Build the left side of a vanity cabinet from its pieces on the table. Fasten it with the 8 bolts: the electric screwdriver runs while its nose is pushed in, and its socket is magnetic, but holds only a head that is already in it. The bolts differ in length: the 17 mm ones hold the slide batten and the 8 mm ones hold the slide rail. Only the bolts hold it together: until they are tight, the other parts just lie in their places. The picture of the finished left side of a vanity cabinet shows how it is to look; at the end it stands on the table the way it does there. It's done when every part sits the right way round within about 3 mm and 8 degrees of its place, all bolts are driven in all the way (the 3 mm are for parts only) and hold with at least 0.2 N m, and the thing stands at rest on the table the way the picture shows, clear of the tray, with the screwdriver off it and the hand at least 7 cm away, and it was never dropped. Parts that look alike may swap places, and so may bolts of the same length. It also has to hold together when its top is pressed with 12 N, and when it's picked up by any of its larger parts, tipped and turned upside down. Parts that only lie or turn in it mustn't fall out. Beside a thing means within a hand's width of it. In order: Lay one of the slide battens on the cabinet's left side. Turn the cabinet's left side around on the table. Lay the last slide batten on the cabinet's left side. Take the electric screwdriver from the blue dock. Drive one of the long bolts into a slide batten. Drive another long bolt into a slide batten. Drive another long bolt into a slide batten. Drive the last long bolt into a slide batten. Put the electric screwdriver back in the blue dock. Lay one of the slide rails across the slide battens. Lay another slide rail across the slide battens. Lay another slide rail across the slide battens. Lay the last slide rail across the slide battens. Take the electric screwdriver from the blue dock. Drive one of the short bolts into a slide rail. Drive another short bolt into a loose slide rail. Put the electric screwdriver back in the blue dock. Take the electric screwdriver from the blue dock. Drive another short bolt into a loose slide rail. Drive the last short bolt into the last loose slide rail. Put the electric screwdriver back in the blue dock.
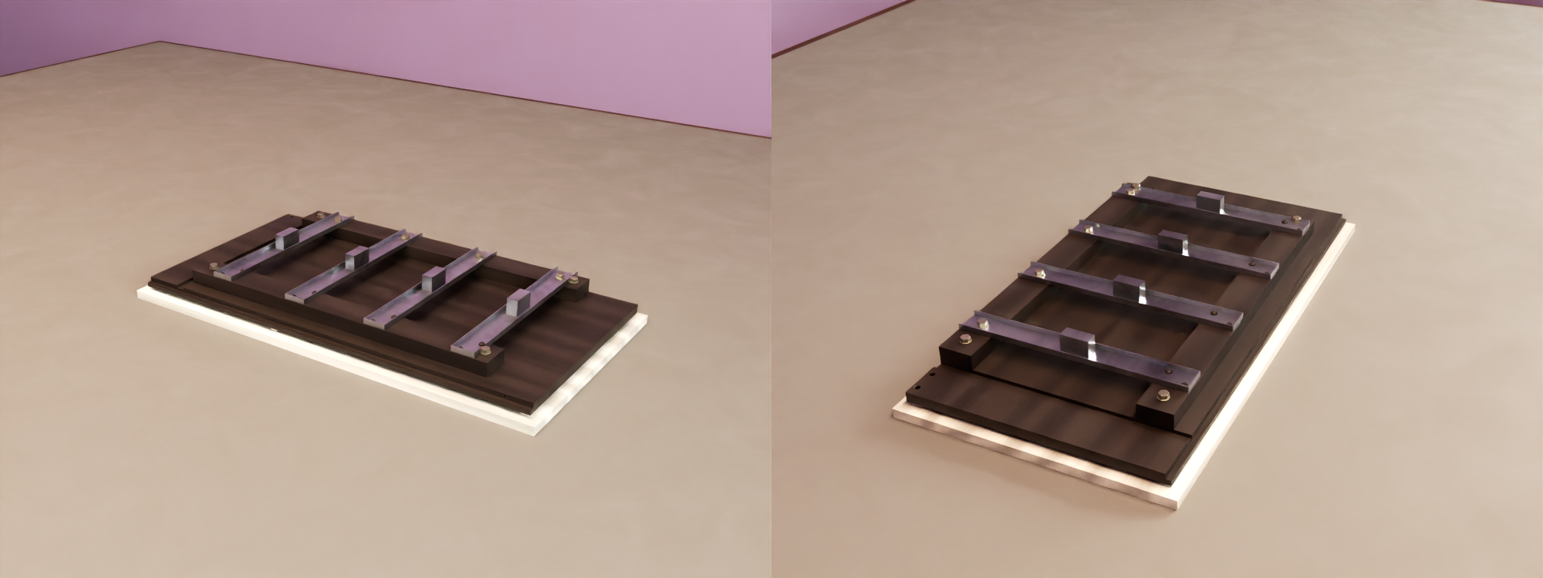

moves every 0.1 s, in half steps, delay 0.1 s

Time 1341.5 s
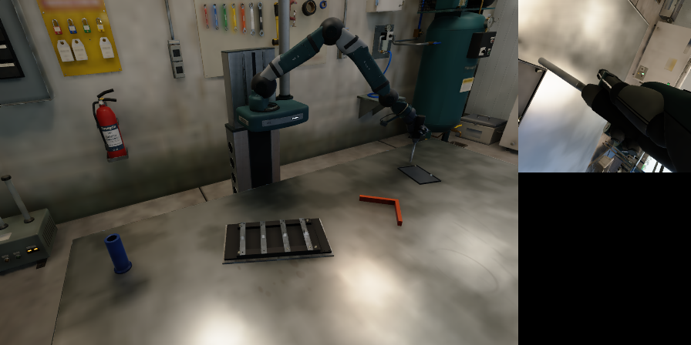C528 R670611527549550429564534568000t565596578i521537577m506534570e570507556

R491500505
hold
R499498501501500501500
hold
hold
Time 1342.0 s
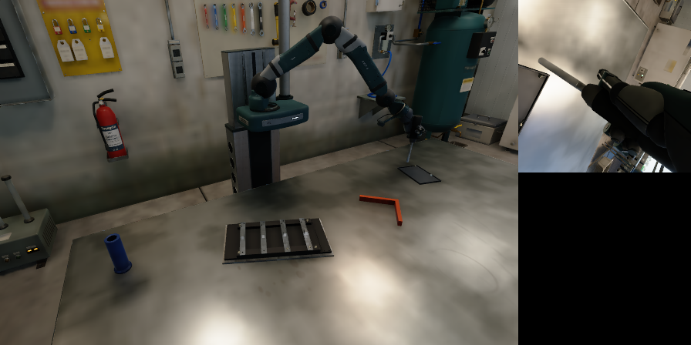C528 R669612527549550429564535569000t565596578i521537577m506534570e569507556

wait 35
R499500493506506500500i500499494m500502492
R497500473517516501500
R489504453528530501500i500499495m500502493
R482508437538542500500
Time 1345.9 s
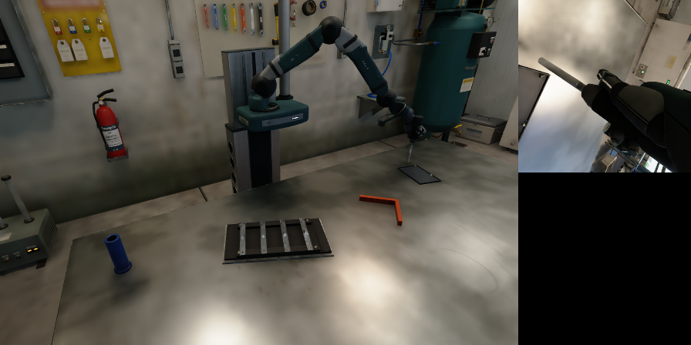C528 R668612522541558429572528564000t565596578i521537578m506533571e569507554

R474510431544550497500
R470512432547554497500i500500495m499502493
R463516439547554497500i500500496m499502494
R459520445545556496500
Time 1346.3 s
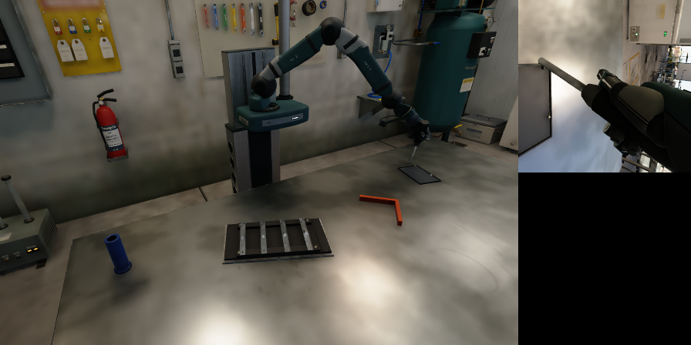C528 R662616510520576439590511543000t565596578i521537578m506534571e568508547

R454524453546556493500
R449532466546556493500
R445540483546556493500
R445550497546556493500
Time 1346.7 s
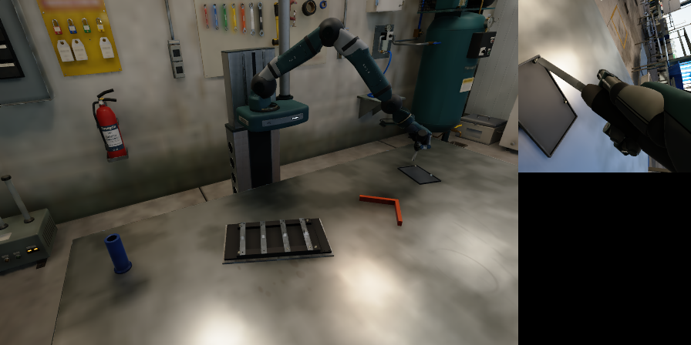C528 R652623503503593462600498505000t565596579i521537578m505534571e566509541

R447556508544554492500
R444558516544556492500
R445556526543554493500
R451552535541552494500
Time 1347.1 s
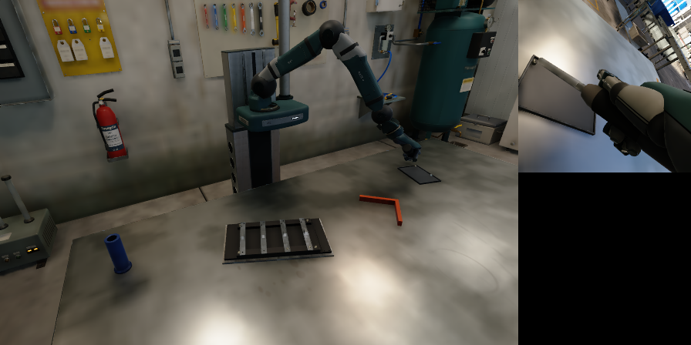C528 R640635506500600493593498464000t565596579i521537578m505534571e566511538

R462542535536546494500
R475530532528536495500
R487516521517522498500
hold
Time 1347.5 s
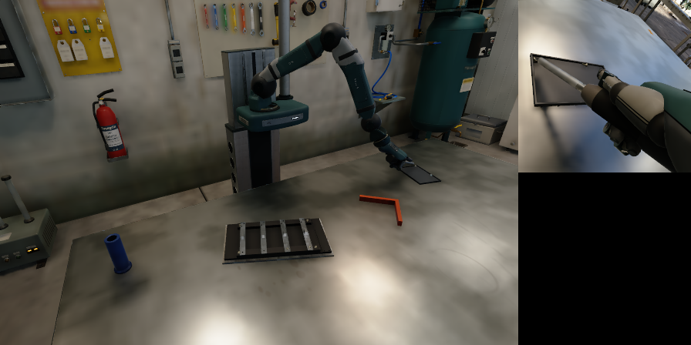C528 R633644514506598517578506437000t565596579i521537578m505534571e568513538

hold
hold
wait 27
R500500500
R500504497500502497500
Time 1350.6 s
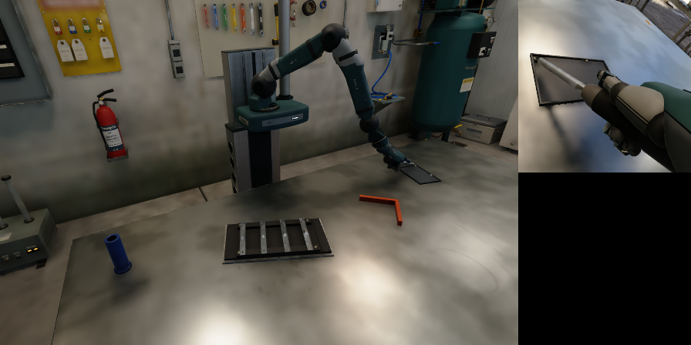C528 R633644514505598517577507437000t565596579i521537578m505534571e568513538

R500508494
R499510496
R499508499
R500506500
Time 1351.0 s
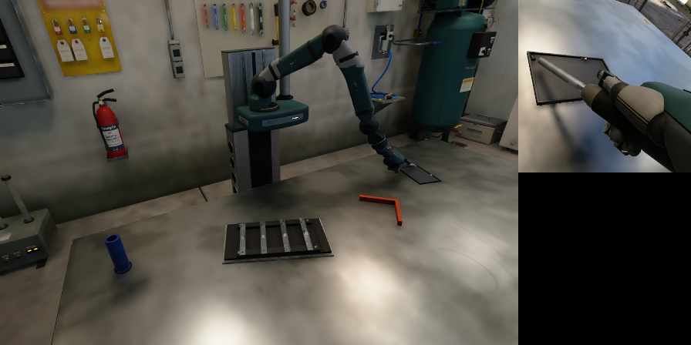C528 R633646513506598517577506436000t565596579i521537578m505534571e569515538

R501506501500500500500
R501504501
R501502501
R500502500
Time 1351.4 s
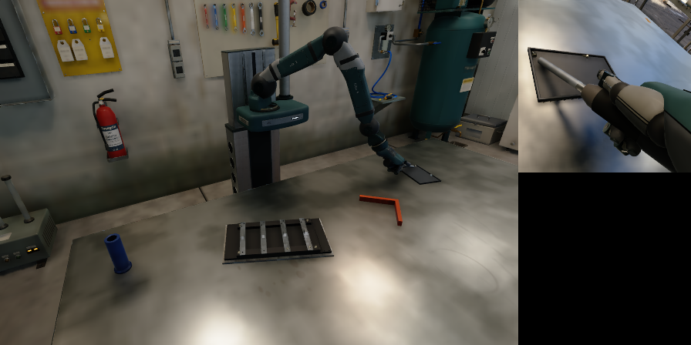C528 R634647514506598517577506436000t565596579i521537578m505534571e569516537

hold
hold
hold
hold
hold
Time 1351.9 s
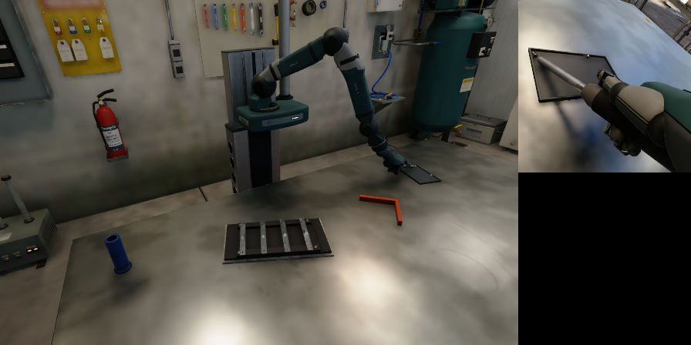C528 R634648514507598517577506436000t565596578i521537578m505534571e570516537

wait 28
R499498499
R500500500
R501500504499498501500
R503498503
R506496500
R507498496
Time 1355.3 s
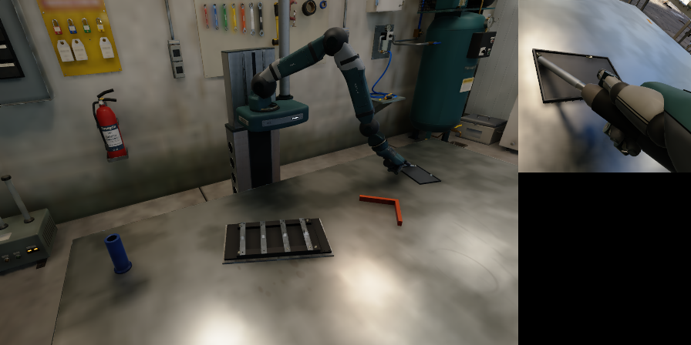C528 R634647515506598517577506437000t565596578i521537578m505534571e570516538

R509500497500498500500
R506500500
R504500502
R504500502
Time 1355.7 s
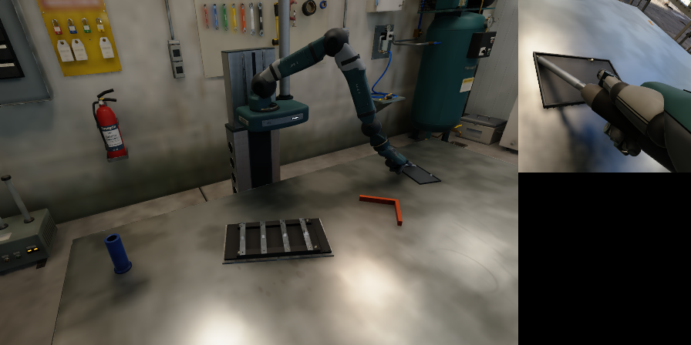C528 R636648515507598517578506438000t565596578i521537578m505534571e570517538

R504500502500498503500
R504500502
R506500500497496500500
R507502496494494497500
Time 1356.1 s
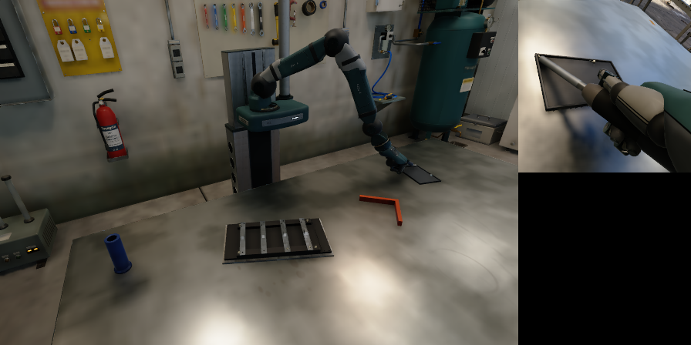C528 R637648516506598518578506438000t565596578i521537578m505534571e571517539

R506502492489490494500
R505502487482486489500
R506504486479486487500
R506504489478486485500
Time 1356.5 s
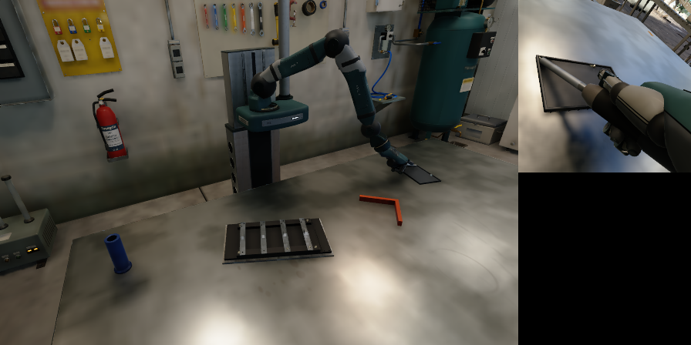C528 R639648514512599510582496443000t565596578i521537578m505534571e571519538

R507502490478486485500
R509500489476486486500
R509500489476486486500
R507498490475488485500
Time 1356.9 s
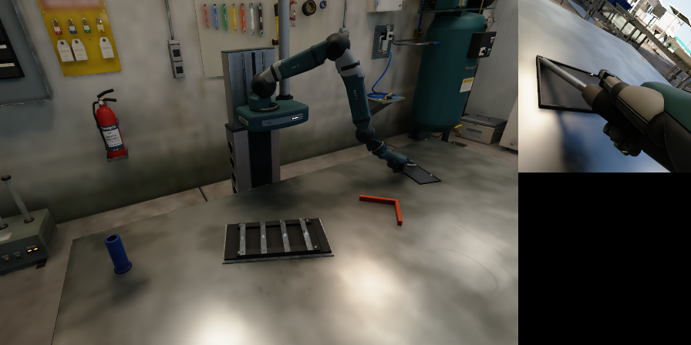C528 R641648511524597495585477453000t565596578i521537578m505534571e573522537

R507498490475488485500
R507498490474488486500
R507498493475490488500
R506496495475490488500
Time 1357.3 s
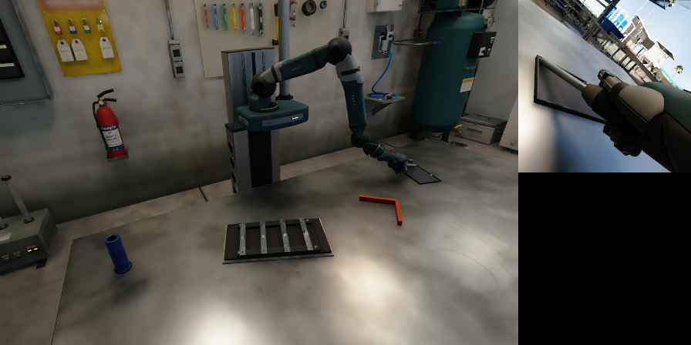C528 R643647509535592481585460465000t565596578i521537578m505534571e574526537

R506496495474490486500
R504494496474492486500
R503496497476494489500
R500498497483496494500
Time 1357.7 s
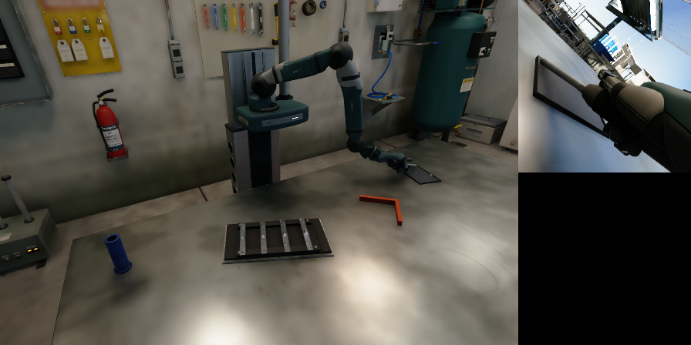C528 R644646508544585470582448476000t565596578i521537578m505534571e576530536

hold
R500500500494498500500
R499500499
R493500496499500501500
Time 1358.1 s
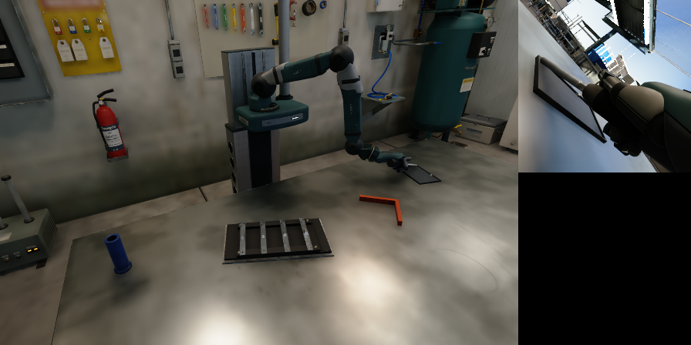C528 R644646508547581466581445480000t565596578i521537578m505533571e576532536

R487500495
R483500497499502501500
R483502497504502504500
R487506498514506512500
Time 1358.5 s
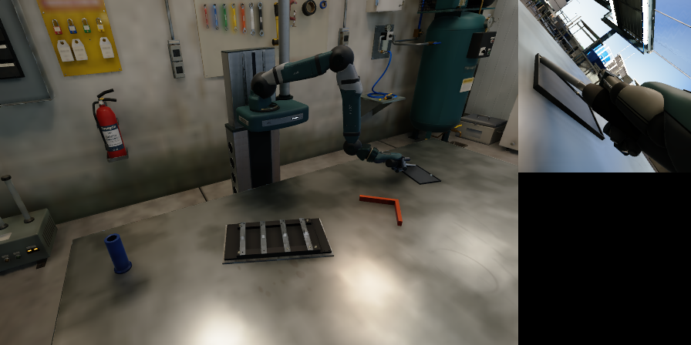C528 R641646507547582466581445479000t565596578i521537578m505534571e576531535

R490506501525508518500
R489506502529510519500
R487506504528510521500
R487504504528510521500
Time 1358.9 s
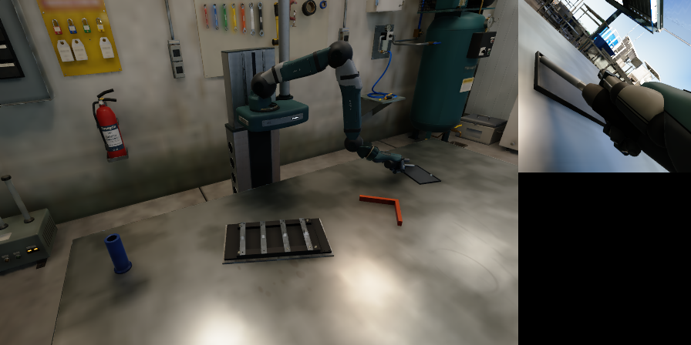C528 R639648508536591479584458465000t565596578i521537578m505534571e574525536

R486502505526512522500
R487500507527512524500
R487500507522512521500
R491500503511506512500
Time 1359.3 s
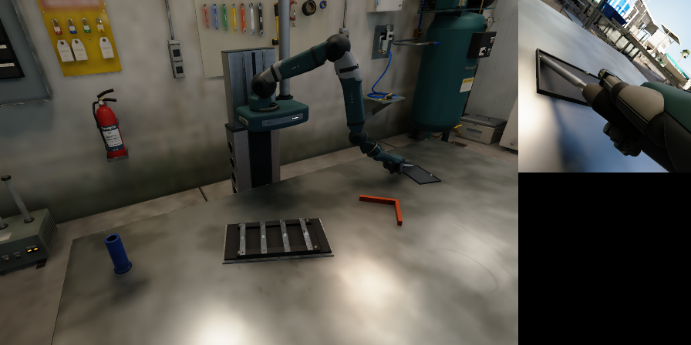C528 R636648511522597496584479451000t565596578i521537578m505534571e571520537

R496498498
hold
hold
hold
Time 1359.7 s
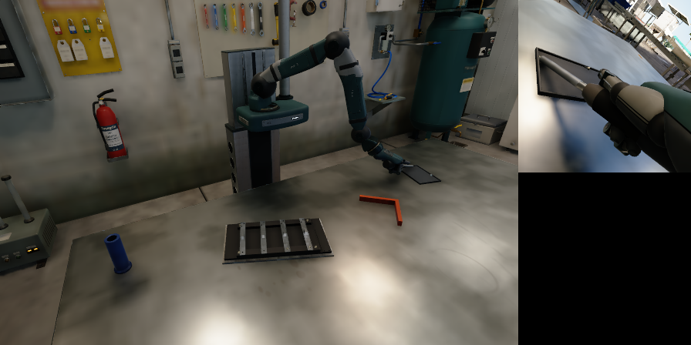C528 R635648511520598499584483449000t565596578i521537578m505534571e571519537

hold
hold
hold
hold
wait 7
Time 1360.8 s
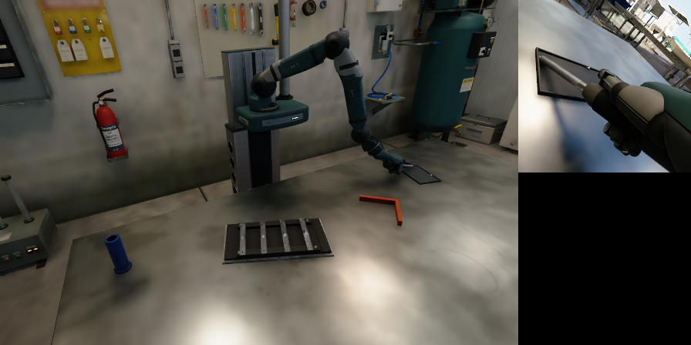C528 R635648511520598499584483449000t565596578i521537578m505534571e571519537

hold
hold
hold
hold
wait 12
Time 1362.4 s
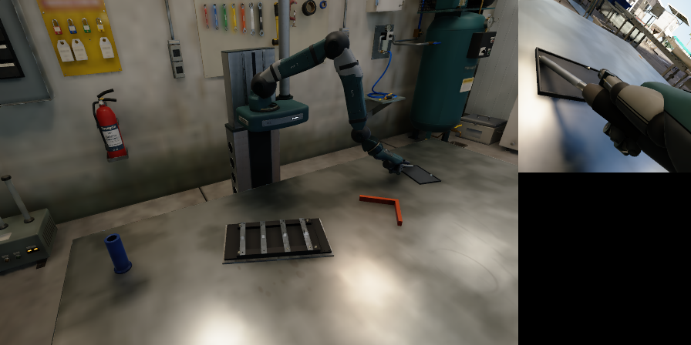C528 R635648511520598499584483449000t565596578i521537578m505534571e571519537

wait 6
R500496497497498503500i500501497m500502498
R507482490490490507500i500501496m500502497
R518462481478480509500i500500495m500502495
R529438476467468512500i500500494
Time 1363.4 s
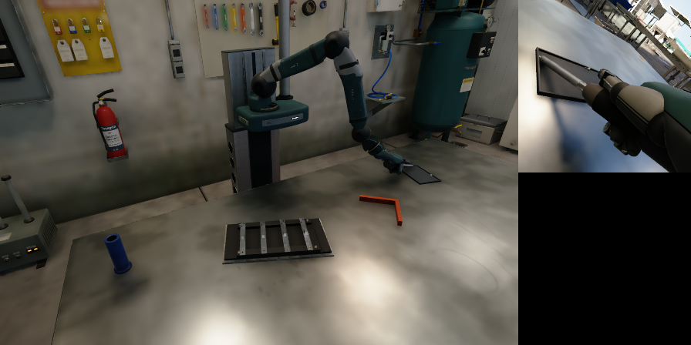C528 R637645509516598493588482456000t565596578i521538578m505534572e570517537

R536422474460460516500
R545416480456456517500i500499492m500502489
R547416486457456515500
R546418490457456515500
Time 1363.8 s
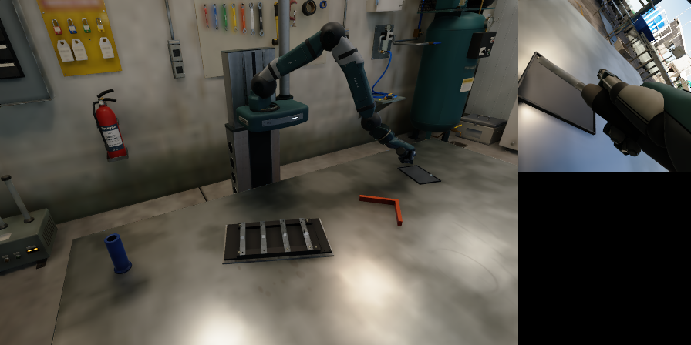C528 R644631504512595471598484486000t565596578i521537577m505533571e566509540

R537422484458460514500i501499492
R513442458467474512500
R486464429479492506500
R466480414487504504500
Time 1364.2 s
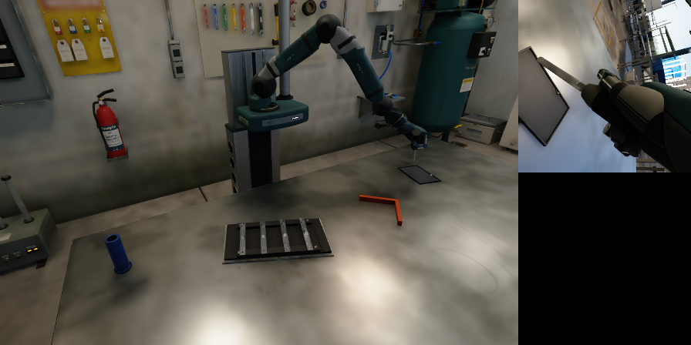C528 R648616494511585448599494512000t565596578i522536576m505533570e562505540

R459482409491508503500i500499492m500503490
R454486412493510504500
R446490413493510504500
R442494414493510504500
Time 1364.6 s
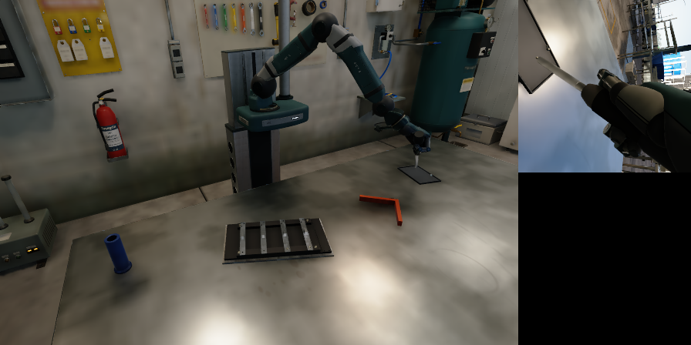C528 R640614478507582443600497507000t565596578i522535576m505533570e557504533

R442494414493510504500
R441490416493510504500
R436484420493510507500
R435484424493508507500
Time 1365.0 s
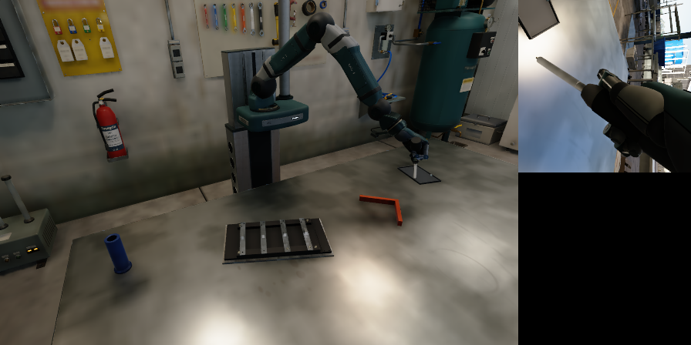C528 R628612460500579438600500500000t565596578i522535576m505533570e552503527

R435486427494510505500
R429490427494510505500
R423490429493510507500
R419490436493510507500
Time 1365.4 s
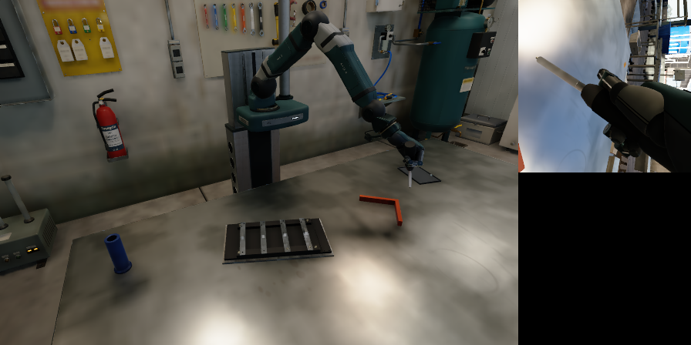C528 R611610443491575434600505492000t566596578i522535575m505533570e546502522

R420488441494510505500
R421486439494510505500
R423486435494510508500
R417486438494510508500
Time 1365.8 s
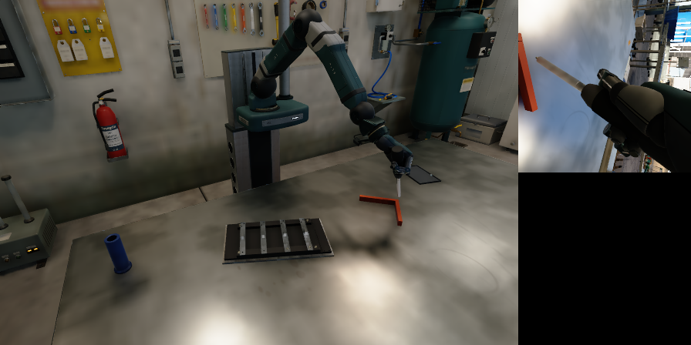C528 R595607430483571432598509485000t566596578i522535575m505533570e539501518

R413486445494510508500
R410486450494510508500
R410486450496510507500i500500492
R410490456496510507500
